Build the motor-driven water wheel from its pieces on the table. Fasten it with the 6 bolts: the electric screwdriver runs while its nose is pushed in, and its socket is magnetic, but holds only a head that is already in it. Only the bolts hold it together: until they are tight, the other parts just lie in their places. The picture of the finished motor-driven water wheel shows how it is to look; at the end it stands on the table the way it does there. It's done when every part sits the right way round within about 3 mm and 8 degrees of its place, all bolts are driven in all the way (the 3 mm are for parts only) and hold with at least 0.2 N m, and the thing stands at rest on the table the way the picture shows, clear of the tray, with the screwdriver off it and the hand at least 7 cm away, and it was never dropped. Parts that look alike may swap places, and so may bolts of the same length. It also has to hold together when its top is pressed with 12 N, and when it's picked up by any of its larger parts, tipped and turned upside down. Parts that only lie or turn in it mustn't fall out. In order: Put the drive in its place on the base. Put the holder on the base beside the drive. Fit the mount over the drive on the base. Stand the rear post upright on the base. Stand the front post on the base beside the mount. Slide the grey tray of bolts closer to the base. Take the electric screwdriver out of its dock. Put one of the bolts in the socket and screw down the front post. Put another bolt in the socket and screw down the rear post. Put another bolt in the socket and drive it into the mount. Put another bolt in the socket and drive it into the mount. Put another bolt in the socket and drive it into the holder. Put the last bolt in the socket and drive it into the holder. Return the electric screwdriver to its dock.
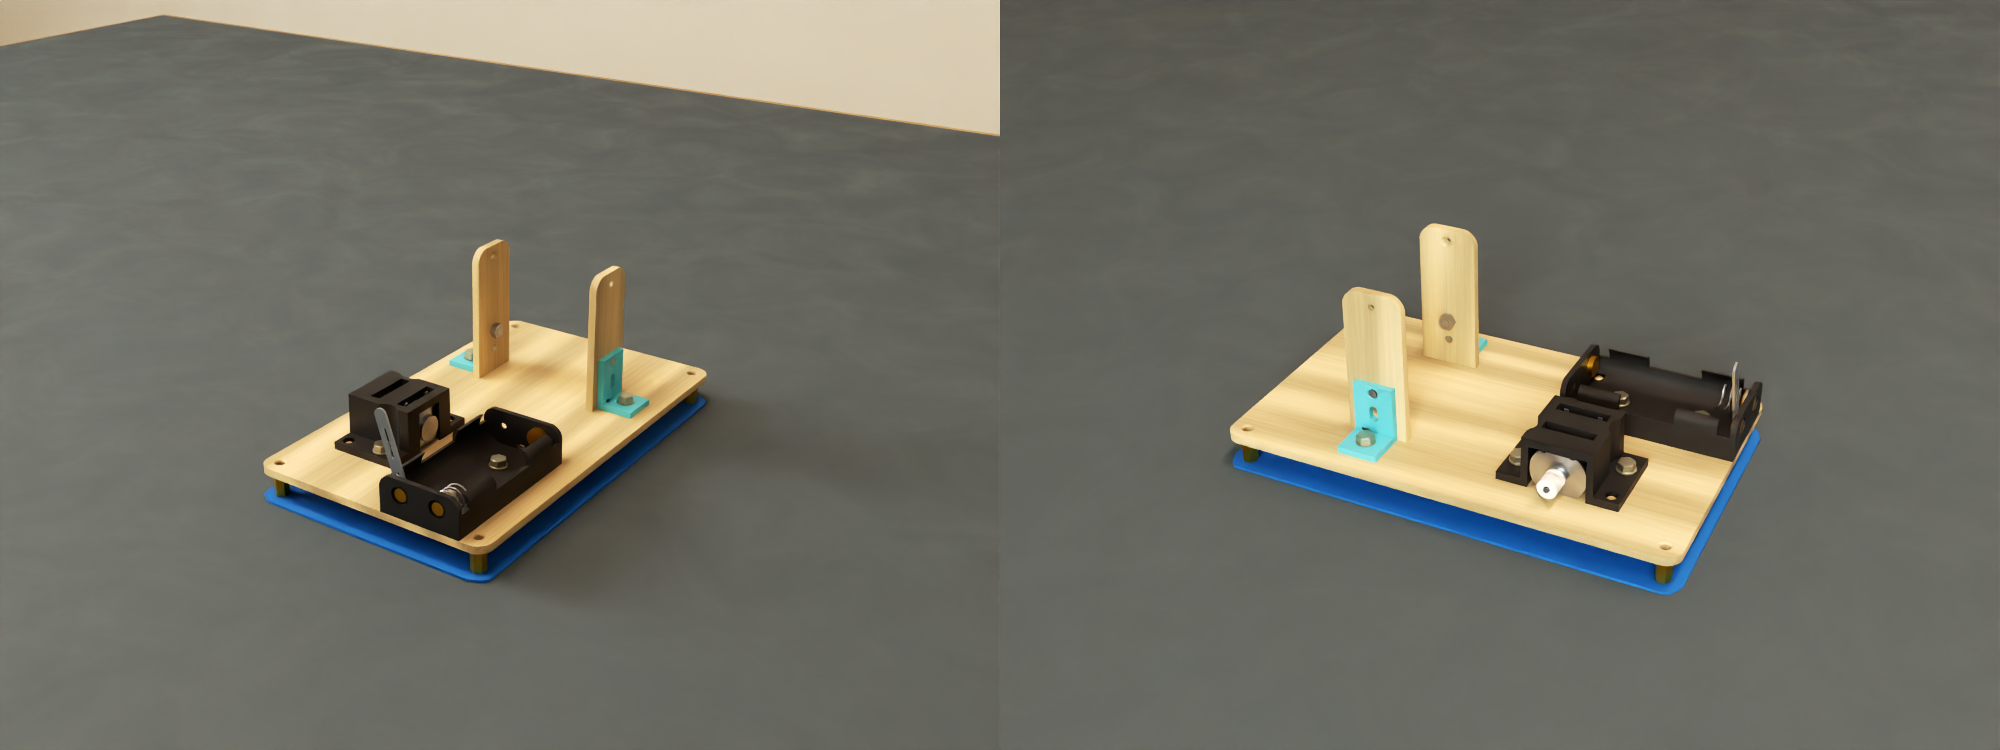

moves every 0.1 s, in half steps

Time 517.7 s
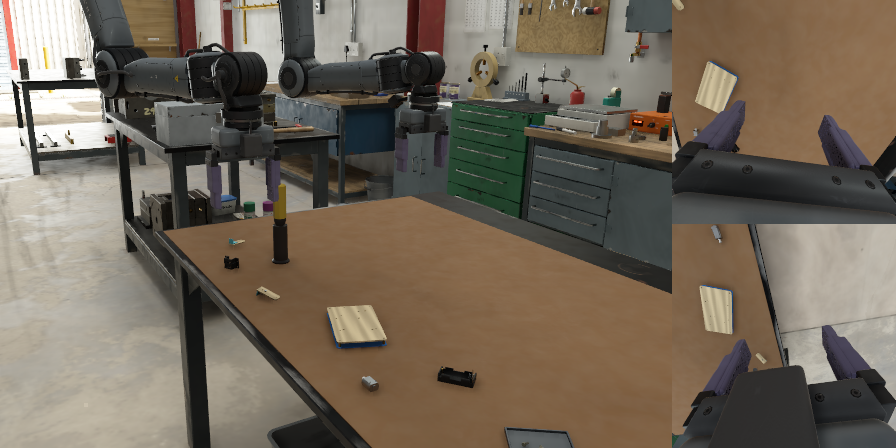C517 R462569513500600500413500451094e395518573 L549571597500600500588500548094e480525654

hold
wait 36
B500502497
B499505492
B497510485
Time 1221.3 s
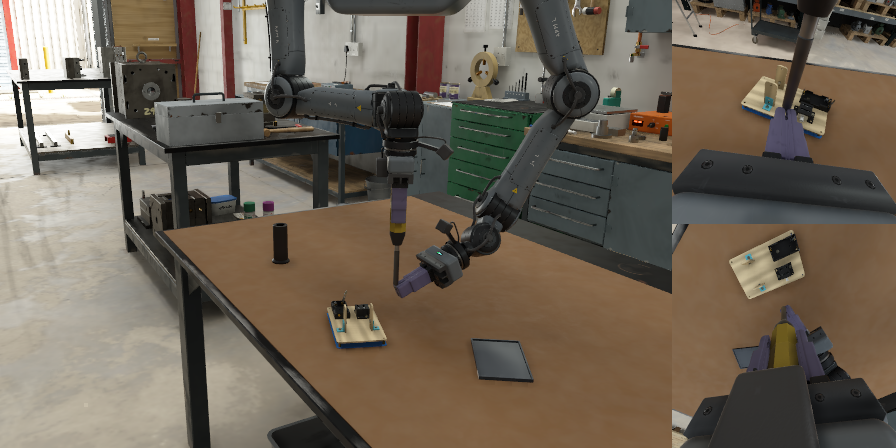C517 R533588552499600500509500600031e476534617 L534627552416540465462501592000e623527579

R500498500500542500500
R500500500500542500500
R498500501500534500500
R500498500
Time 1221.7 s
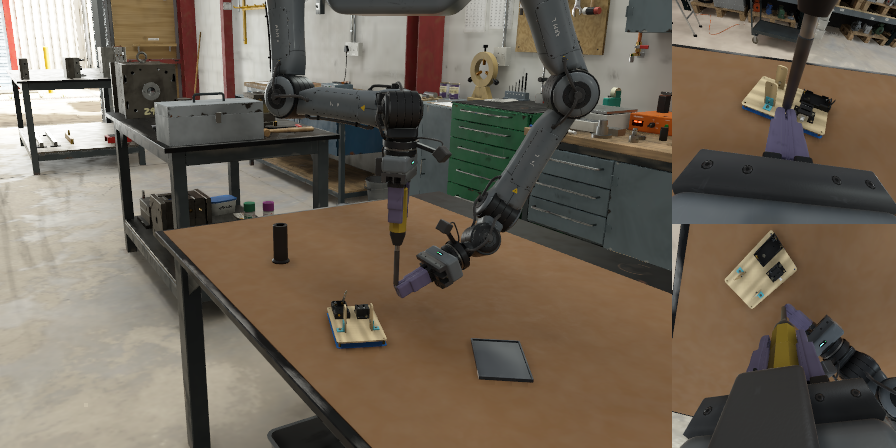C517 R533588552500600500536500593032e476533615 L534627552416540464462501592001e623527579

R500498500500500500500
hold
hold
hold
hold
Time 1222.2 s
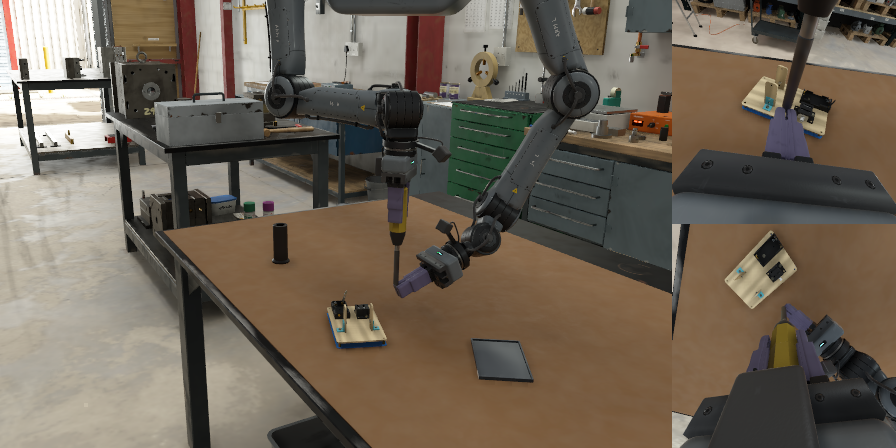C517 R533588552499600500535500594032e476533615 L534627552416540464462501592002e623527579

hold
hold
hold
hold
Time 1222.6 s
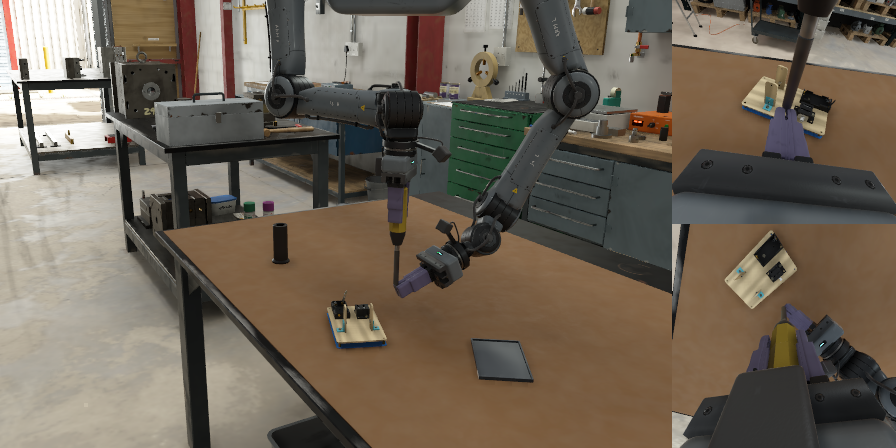C517 R533588552499600500535500594032e476533615 L534627552416540464462501592002e623527579

R500498500
R497496499
hold
hold
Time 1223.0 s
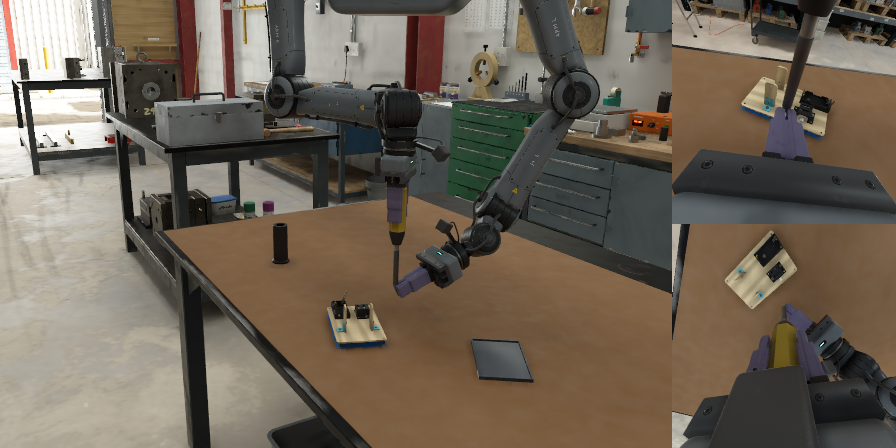C517 R533588552500600500535500594032e476533616 L534627552416540464462501592002e623527579

hold
R499496498
hold
hold
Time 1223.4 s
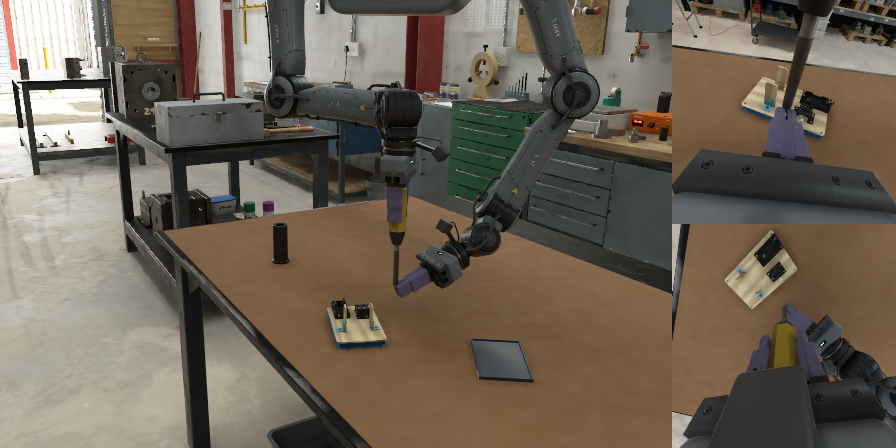C517 R533588552500600500535500594032e476533616 L534626552416540464462501592002e623527579

hold
hold
hold
hold
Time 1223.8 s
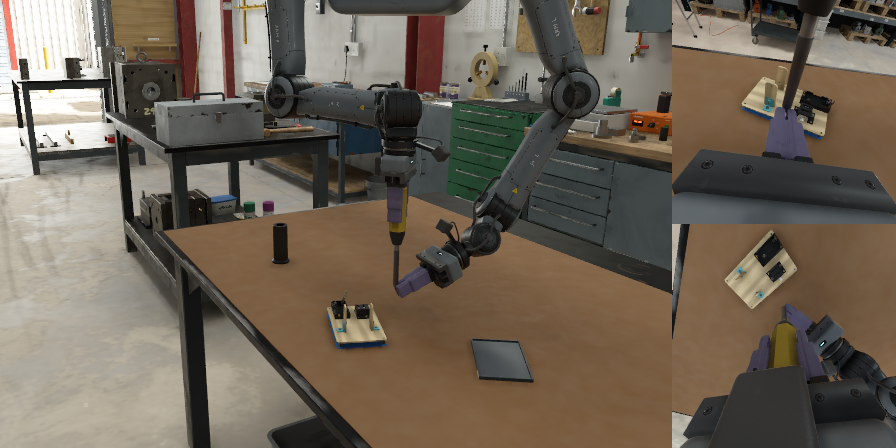C517 R533588552500600500535500594032e476533616 L534626552416540464462501592002e623527579

R500498500
R500500500
R500502500
R500502500
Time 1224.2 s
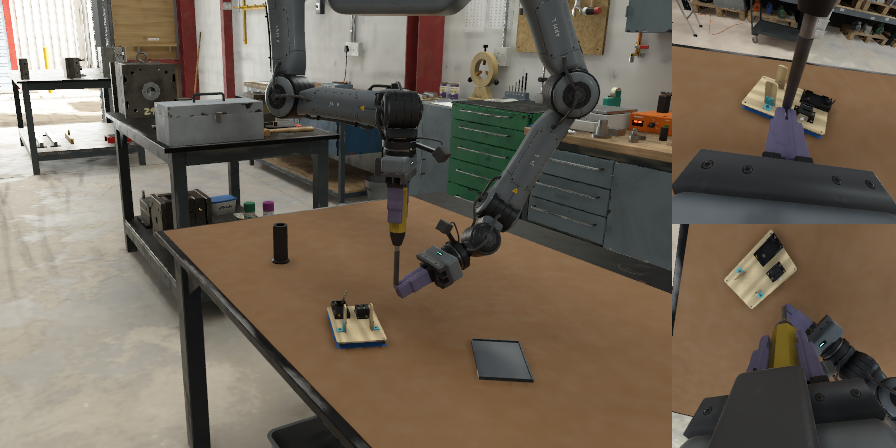C517 R533588552500600500535500594032e476533616 L534627552416541464462501592002e623527579

hold
hold
hold
hold
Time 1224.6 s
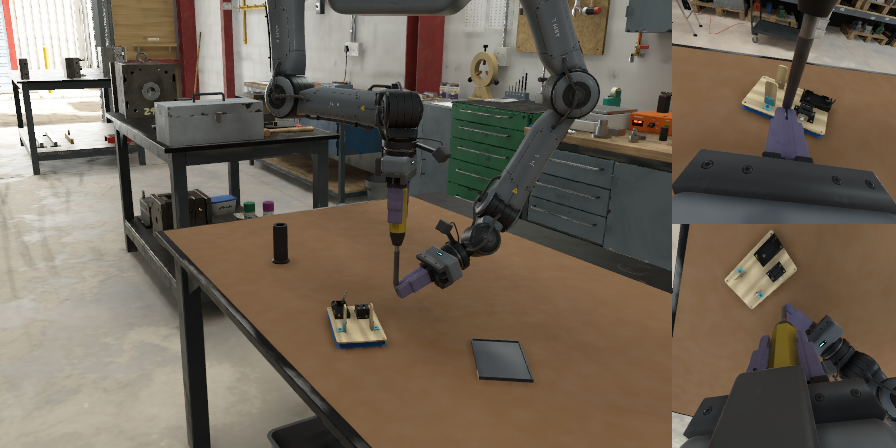C517 R533588552500600500535500594032e476533616 L534627552416541464462501592002e623527579

hold
hold
hold
hold
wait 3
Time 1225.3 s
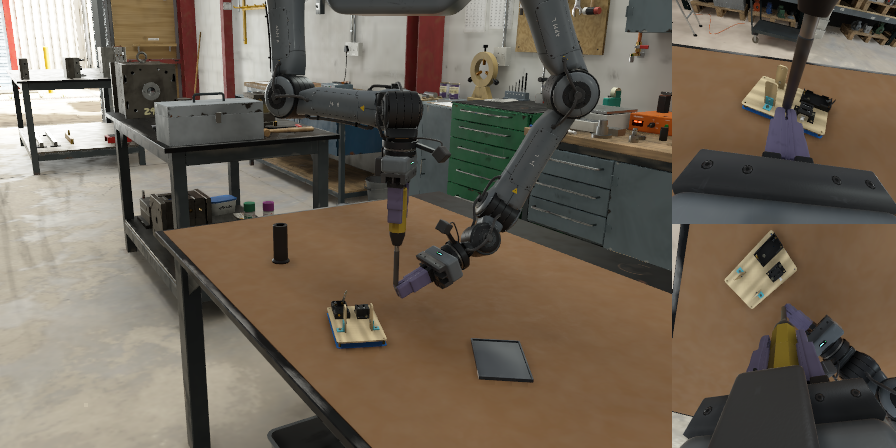C517 R533588552500600500535500594032e476533616 L534627552416541465462501592002e623527579

hold
hold
hold
hold
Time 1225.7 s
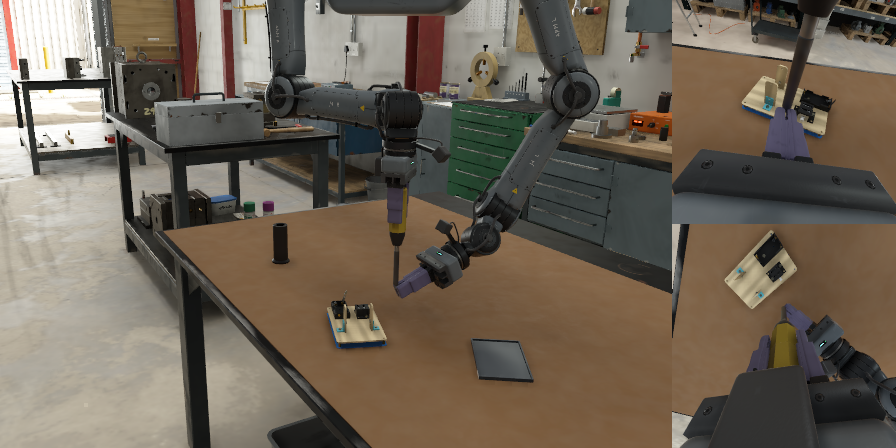C517 R533588552500600500535500594032e476533616 L534627552416541465462501592002e623527579

hold
hold
hold
hold
hold
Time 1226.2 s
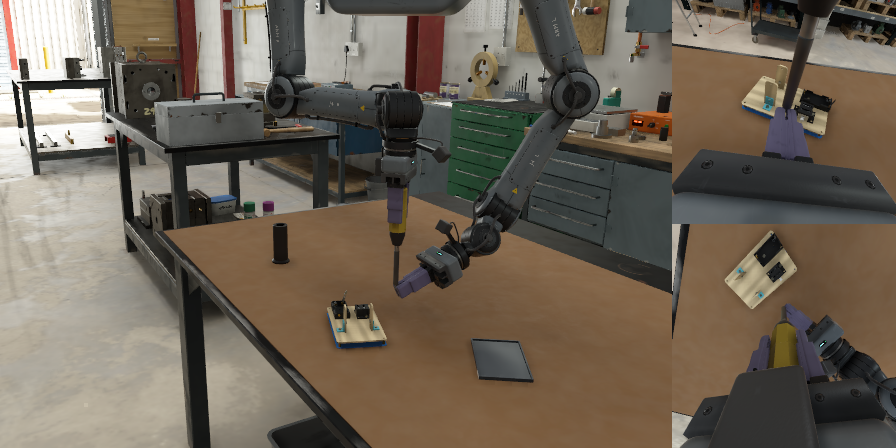C517 R533588552500600500535500594032e476533616 L534627552416541464462501592002e623527579

hold
hold
hold
hold
hold
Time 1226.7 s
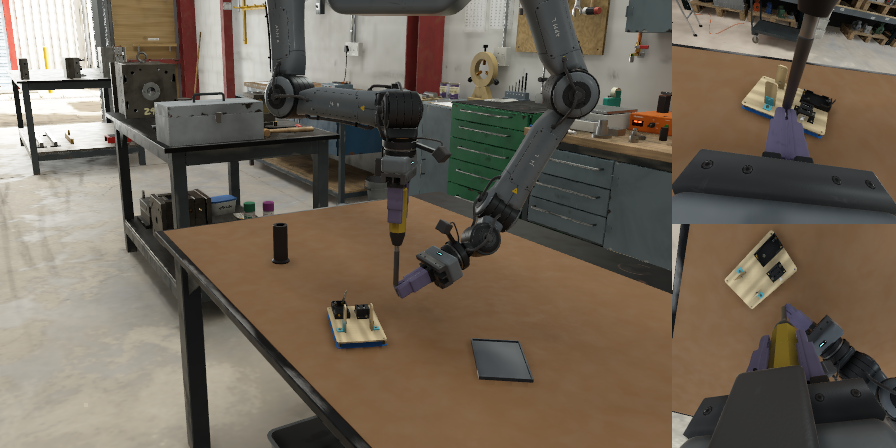C517 R533588552500600500535500594032e476533616 L534627552416541464462501592002e623527579

hold
hold
hold
hold
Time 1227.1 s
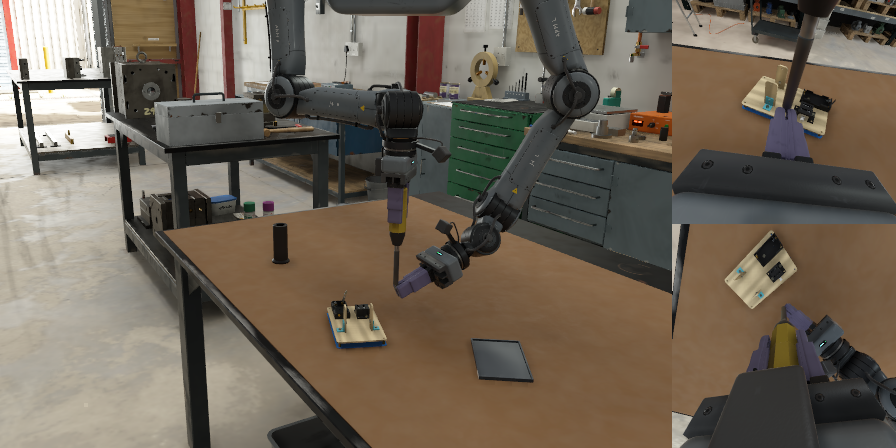C517 R533588552500600500535500594032e476533616 L534627552416541465462501592002e623527579

hold
hold
hold
hold
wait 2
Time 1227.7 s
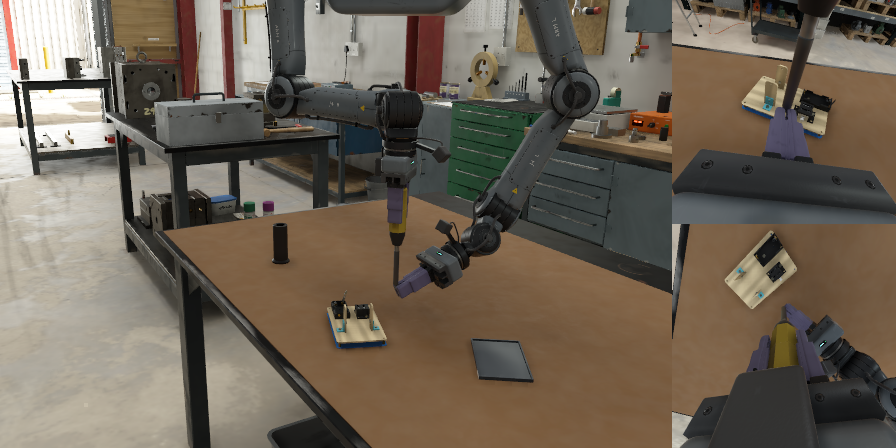C517 R533588552500600500535500594032e476533615 L534627552416541465462501592002e623527579

hold
hold
hold
hold
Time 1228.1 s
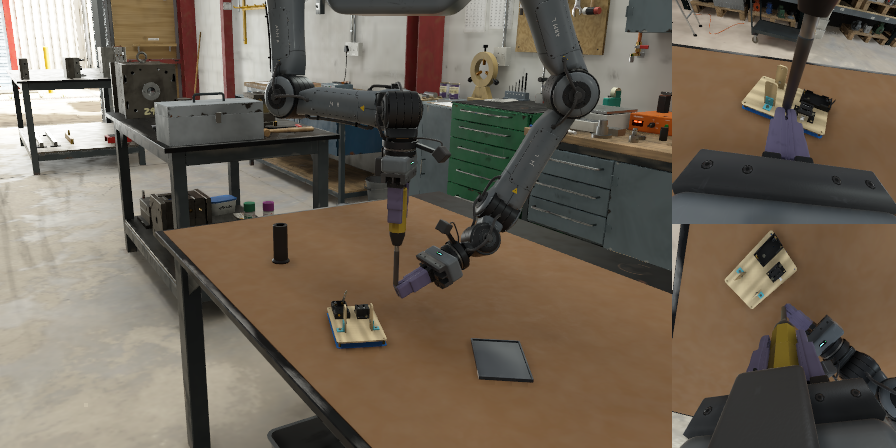C517 R533588552500600500535500594032e476533615 L534627552416541465462501592002e623527579

hold
L500500500500500500514
L500500500500500500509
hold
hold
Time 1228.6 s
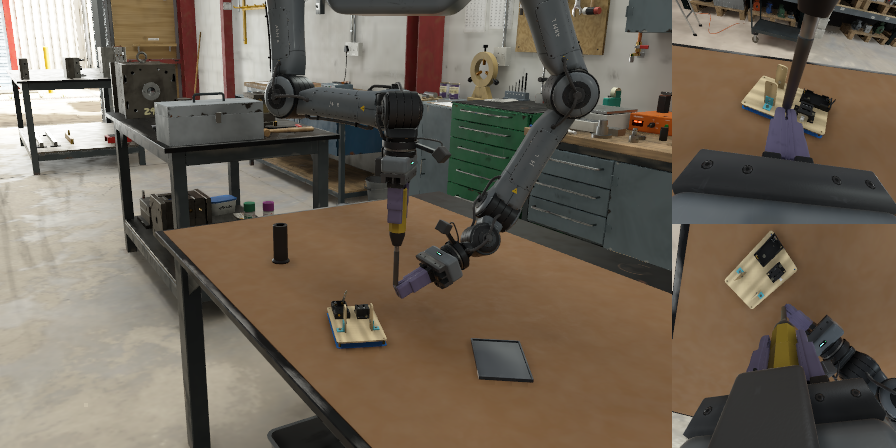C517 R533588552500600500535500594032e476533616 L534627552416541465462501592002e623527579

hold
hold
hold
L505500502
L513502506
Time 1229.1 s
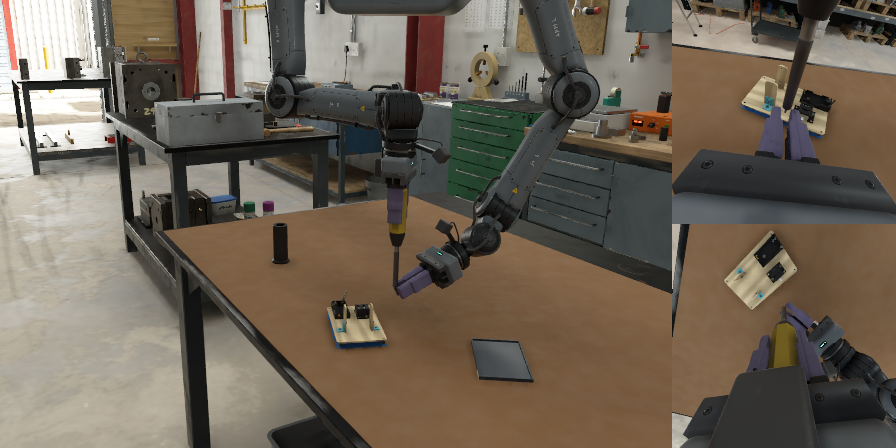C517 R533588552499600500535500594032e476533616 L534627552416541465462501592011e623527579

R496498501 L523504509
R489498504 L528504511
R471502509 L519504510
R453508516 L505500509
